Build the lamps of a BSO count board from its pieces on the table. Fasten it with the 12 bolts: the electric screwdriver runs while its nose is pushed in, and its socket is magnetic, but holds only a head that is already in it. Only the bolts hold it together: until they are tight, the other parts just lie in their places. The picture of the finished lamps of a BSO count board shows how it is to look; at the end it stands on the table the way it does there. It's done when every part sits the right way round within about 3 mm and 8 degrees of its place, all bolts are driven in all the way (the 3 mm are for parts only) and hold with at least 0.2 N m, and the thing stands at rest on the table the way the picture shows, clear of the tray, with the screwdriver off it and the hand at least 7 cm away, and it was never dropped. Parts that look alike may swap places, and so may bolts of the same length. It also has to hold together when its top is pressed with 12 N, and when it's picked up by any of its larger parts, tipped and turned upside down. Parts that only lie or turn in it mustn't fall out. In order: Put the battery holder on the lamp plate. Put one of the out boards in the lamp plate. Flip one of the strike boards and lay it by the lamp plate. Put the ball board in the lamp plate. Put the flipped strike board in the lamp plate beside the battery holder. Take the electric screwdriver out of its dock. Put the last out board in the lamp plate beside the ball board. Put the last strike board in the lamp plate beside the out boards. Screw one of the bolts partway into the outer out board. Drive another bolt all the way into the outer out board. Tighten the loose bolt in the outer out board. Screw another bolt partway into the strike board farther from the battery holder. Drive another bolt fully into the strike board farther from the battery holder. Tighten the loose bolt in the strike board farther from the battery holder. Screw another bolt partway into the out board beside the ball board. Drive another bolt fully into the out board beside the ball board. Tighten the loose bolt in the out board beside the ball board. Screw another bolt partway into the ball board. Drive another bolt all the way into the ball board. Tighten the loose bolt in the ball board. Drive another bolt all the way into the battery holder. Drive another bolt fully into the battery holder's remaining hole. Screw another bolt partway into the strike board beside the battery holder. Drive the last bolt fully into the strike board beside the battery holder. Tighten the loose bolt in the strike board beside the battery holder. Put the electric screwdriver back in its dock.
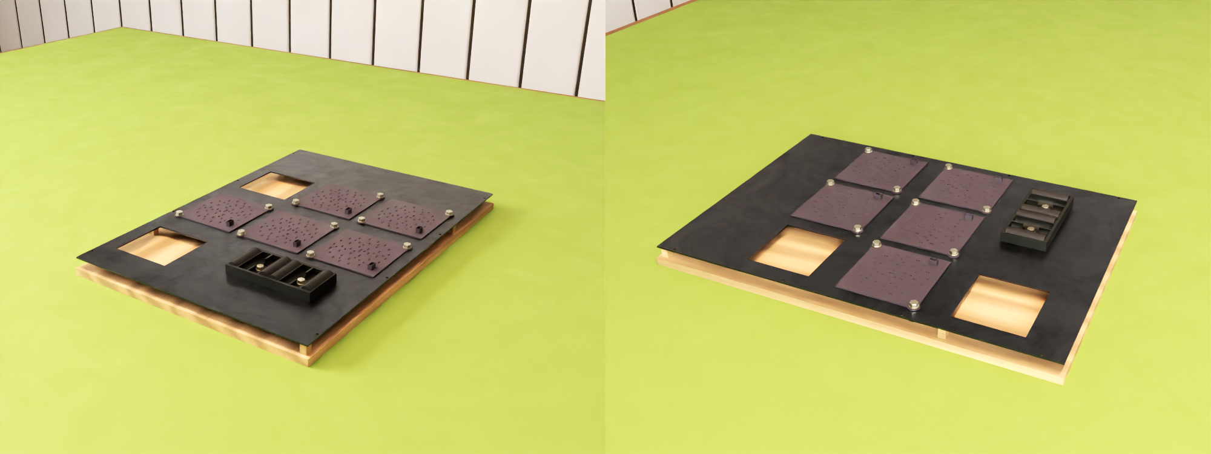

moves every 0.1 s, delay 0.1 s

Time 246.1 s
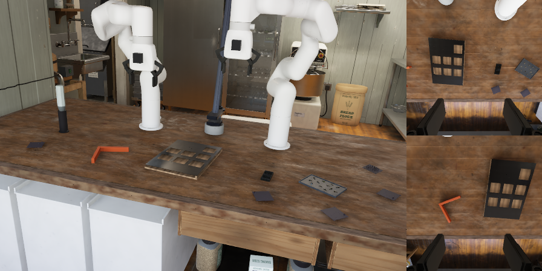C520 R441573584500600500596500473089e393520679 L531555572500600500596500472089e617511632

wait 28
R499494500500501500500 L500494500500499500500
R497484501500503500460 L501485499500497500460
R486485502500510500460 L505489496500487500460
R471497503500519500460 L511507492500473500460
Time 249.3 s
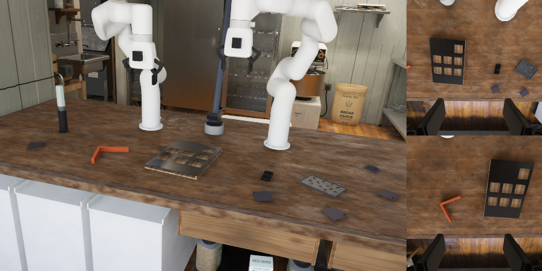C520 R440568585500600500595500469089e394520680 L531551572500600500597500476089e616511632

R459511505500526500500 L515524490500465500500
R456519506500529500460 L515529489500464500464
R454524506500530500460e497505521 L515532489500463500500
R454525506500530500460 L516535489500463500500
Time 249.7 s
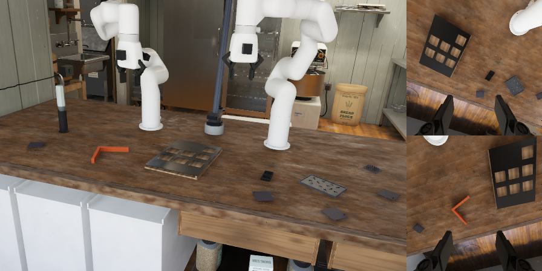C520 R422574587500600500576500435060e393522690 L537561567500600500596500528057e617511637

R456524506500529500460 L515534490499464500500
R454525506500531500467 L516535490499463500500
R455524506500530500500e505500512 L515533490499464500500
R456524506500529501500 L516533489500464501500
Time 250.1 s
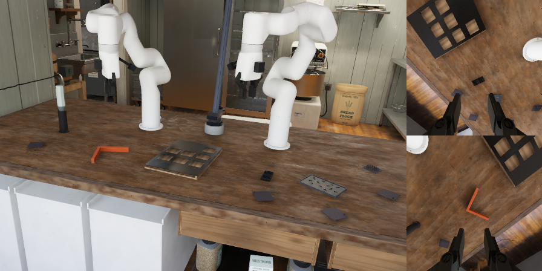C520 R402585589501600500539500408024e395522696 L544576563501600500566499575045e617512641

R454524506500529501500 L515535490500464501500
R455524506500530500500 L516535489499463500500
R455523506499530500500 L514534490499464500500
R456523505499529501500e505495494 L514534490499464500500
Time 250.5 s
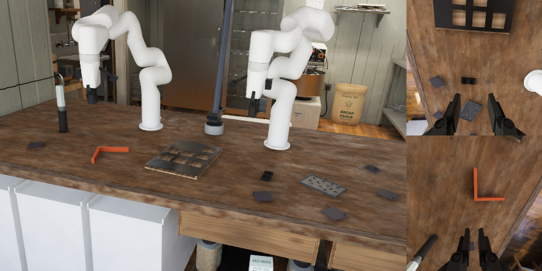C520 R382595592501600501494501400014e400519696 L551591558500600500517500599045e613511643

R455524506499530501500 L515535490500463500500
R455523505499530500500 L515534490500463500500
R454523505499530500500 L516533489499463500500
R454523506500530501500 L515534489499464500500
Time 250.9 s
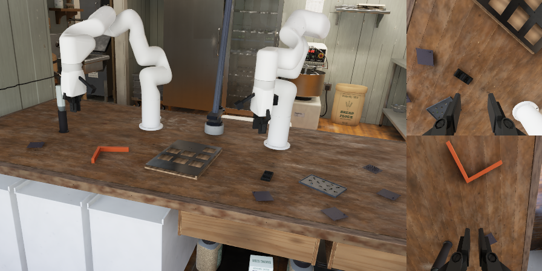C520 R363606594501600500450501413014e401517689 L557606554501600501461499592045e607509640

R456523505500529501500 L515534489499464500500
R455523505499530501500 L516535490500463500500
R455524506499530501500 L514533491499468500500
R457523504500529501500 L510531493499476500500
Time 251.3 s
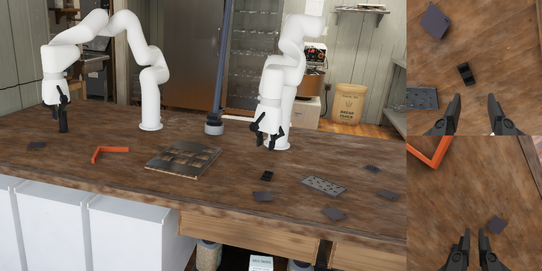C520 R345615597501600500420501440014e397519683 L563619550500600501422500563045e601508635

R462524502500526501500 L506529496499483500500
R469523503499520501500 L504523497499490500500
R480522501499513501500 L502517499499496500500
R487521500500508500500 L500511500
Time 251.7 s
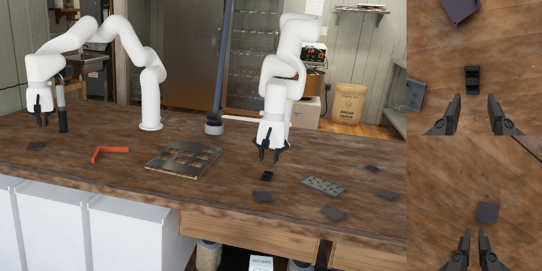C520 R327626599500600500403500477014e385527679 L567632548501600501408500538045e594508625

R494518499500504500500 L499506499
R498512500
R500506499 L500500500500500500500
hold
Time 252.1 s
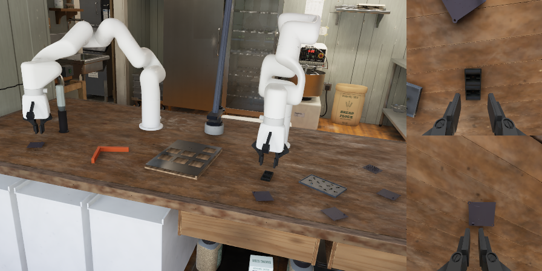C520 R325632599500600500402500482014e382530679 L567635547500600500408500538045e593508624

R500501500 L500500500
hold
hold
hold
hold
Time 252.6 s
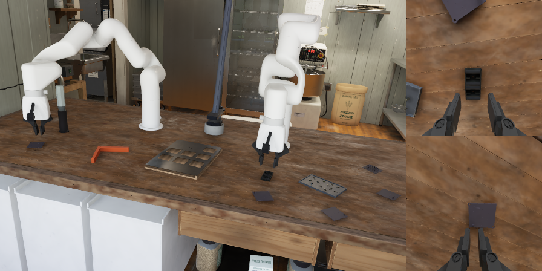C520 R325633599500600500402500482014e382530679 L567635547500600500408500538045e593508624

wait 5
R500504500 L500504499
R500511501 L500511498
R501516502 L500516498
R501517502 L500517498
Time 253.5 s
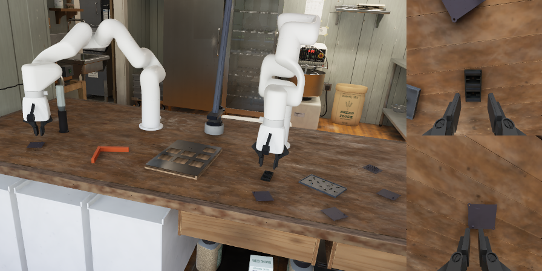C520 R325636599500600500402500482014e381532678 L567638547500600500408500538045e590509620

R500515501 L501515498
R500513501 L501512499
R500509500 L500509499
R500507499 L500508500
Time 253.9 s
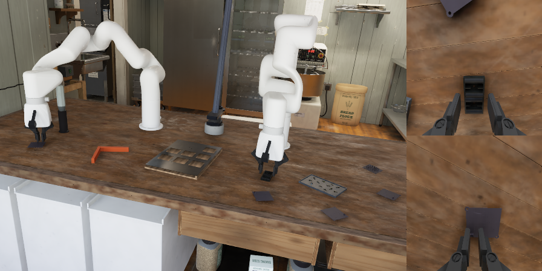C520 R325642600500600500402500482014e379534678 L567644546500600500408500538045e587510616

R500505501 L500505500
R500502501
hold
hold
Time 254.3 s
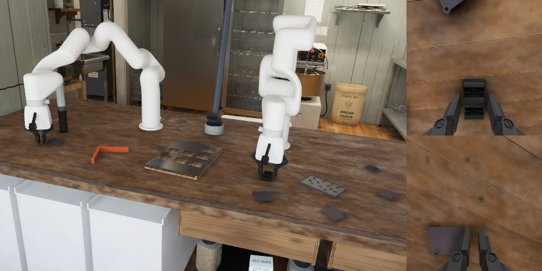C520 R325644600500600500402500482014e378534678 L567645546500600500408500538045e586510615

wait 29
L500500500500500500497
R500495500
R500489500 L500500500500500500494
R499485499
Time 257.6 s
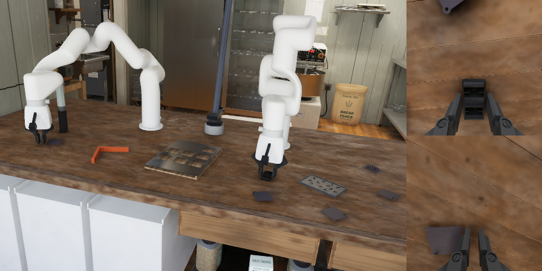C520 R325642600500600500402500482014e379533678 L567645546500600500408500538040e586510615

R500486500
R500488500 L500500500500500500497
R500493500
R500497500
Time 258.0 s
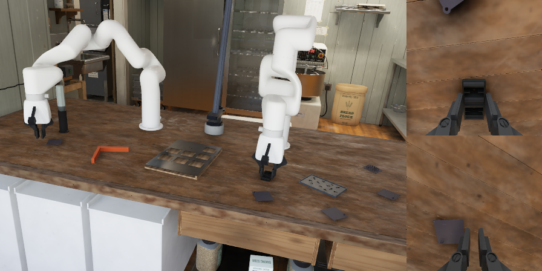C520 R325637600500600500402500482014e381532679 L567645546500600500408500538035e586510615

hold
hold
L500500500500500500495
hold
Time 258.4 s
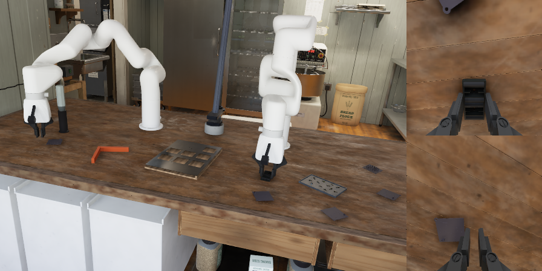C520 R325636600500600500402500482014e381531679 L567645546500600500408500538035e586510615

hold
hold
L500500500500500500490
hold
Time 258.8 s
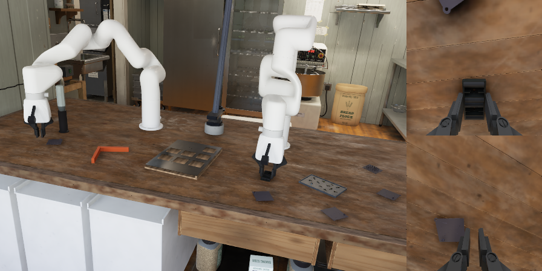C520 R325636600500600500402500482014e381532679 L567645546500600500408500538035e586510615

hold
hold
hold
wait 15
R504500503e504495499 L499496500
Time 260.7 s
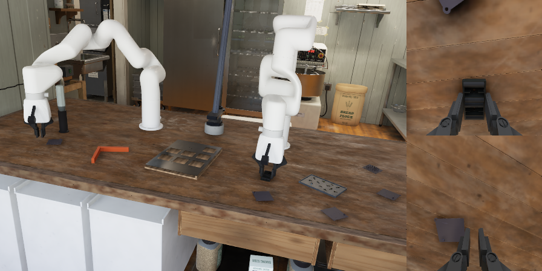C520 R325636600500600500402500482014e381532679 L567645546500600500408500538035e586510615

R511500508 L499486501500499500500
R519501513500499500500 L495477504500497500500
R526502519500498500500 L487474510500493500500
R528501520 L477475516501488500500
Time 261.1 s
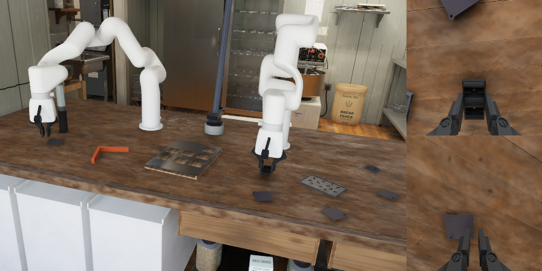C520 R332636605500600500402500481014e386526682 L564637548500600500406500533035e591508623

R523501517500499500500 L468478523501482500500
R516501512 L461484528501479500500
R510500507 L461489528500479500500
R505500503500499500500 L460492528500479500500
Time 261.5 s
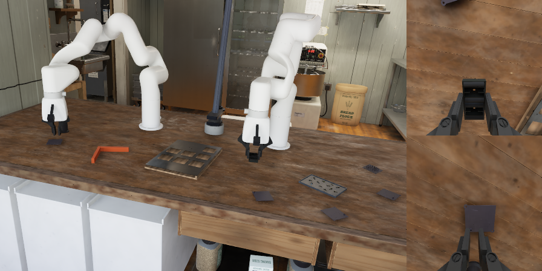C520 R340637611500600500402500480014e392522685 L548630559500600500400500504035e595508631

R502501502 L461496528501478500500
L460498528501478500500
L460499528500478500500
L460500529500478500500
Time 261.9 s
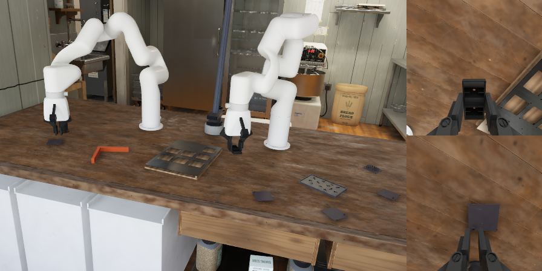C520 R341637611500600500402500479014e393521685 L531628572501600500404501471035e593508632

L460501529500478501500
L459500528500478501500
L460500528500478500500
L460501528500478500500
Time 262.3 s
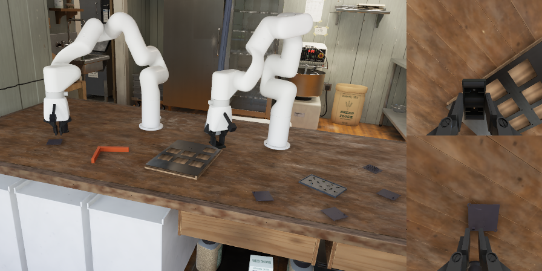C520 R341637611500600500402500479014e393522685 L514629584501600500419501441035e587508630

L461502527500479501500
L461503528500479501500
L460503529500478500500
L464505526500479500500
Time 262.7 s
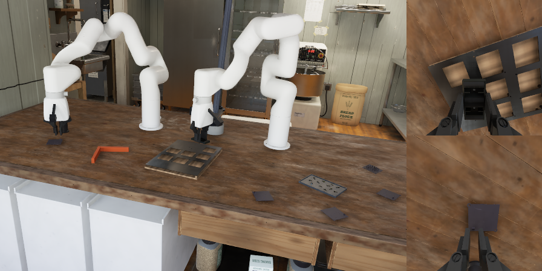C520 R340637611500600500402500479014e393522685 L497630596501600500443500418035e578510625

L466507523500481501500
L472510519500485501500e477507495
L483514512500491501500
L492515506500495500500
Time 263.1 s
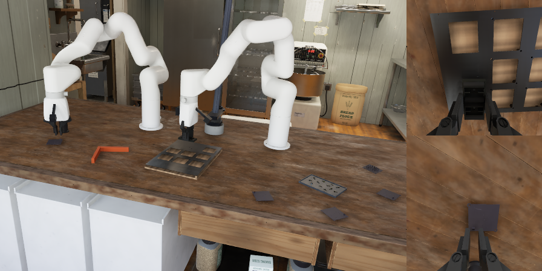C520 R340637611500600500402500479014e393522685 L485634605500600500462500407035e569513622

L498511501500498500500
L498506500
hold
L501501500
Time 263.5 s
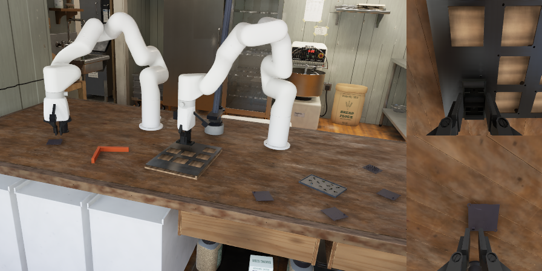C520 R340637611500600500402500479014e393522685 L484638605500600500464500407035e566514621

hold
hold
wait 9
R500505500 L500503501
R501511500500501500500 L500506501
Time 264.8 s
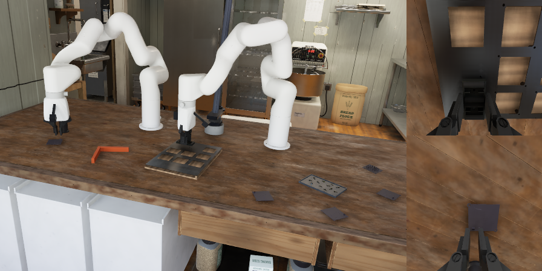C520 R340637611500600500402500479014e392522685 L484638605500600500464500407035e566514621

R501514500 L501507501
R500512500 L500504500
R500509500 L500503500
R500506500 L500502500
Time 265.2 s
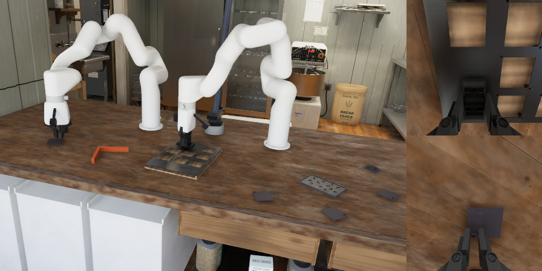C520 R341642611500600500402500480014e389524685 L484640605500600500464500407035e565515621

R500504500 L500502500
hold
R500500500 L500501500
L500501499
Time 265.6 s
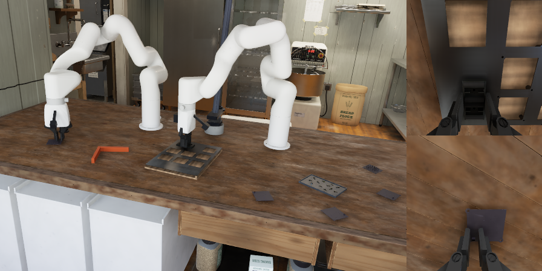C520 R341644611500600500402500480014e388525685 L484641605501600500464500407035e564515621

hold
L501501500500499500500
hold
L500502501
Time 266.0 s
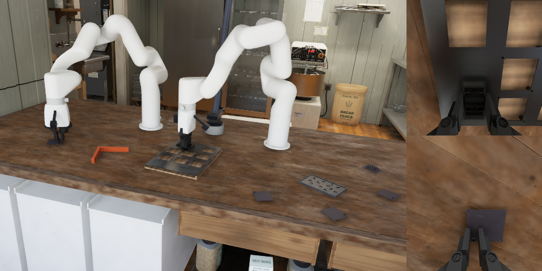C520 R341644611500600500402500480014e389525685 L485641605500600500464500407035e564515620

hold
L499501500
hold
L499502500
hold
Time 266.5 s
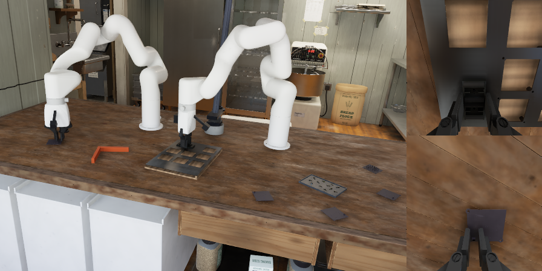C520 R341644611500600500402500480014e389525685 L485641605500600500464500407035e564515620

L499502501
L499503501
hold
hold
hold
hold
L499502501
L499501501
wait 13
R500500500500500500497 L499501500500500500514
L499501500500500500506
R500500500500499500495
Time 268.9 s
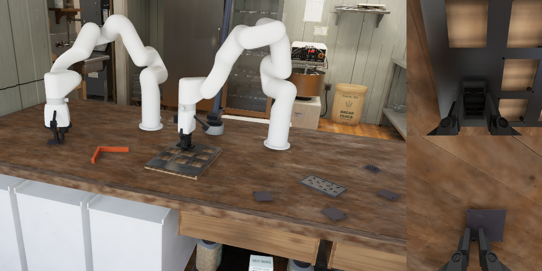C520 R341644611500600500402500480010e389525685 L485641605500600500464501407035e564515620

hold
hold
R500501500
L500500500
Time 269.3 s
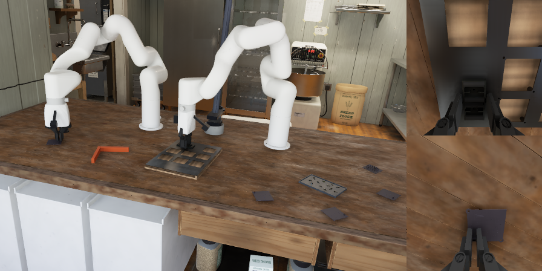C520 R341644611500600500402500479007e388525685 L484642605500600500464500407041e564515620

R500501500
R500501500500500500493
hold
hold
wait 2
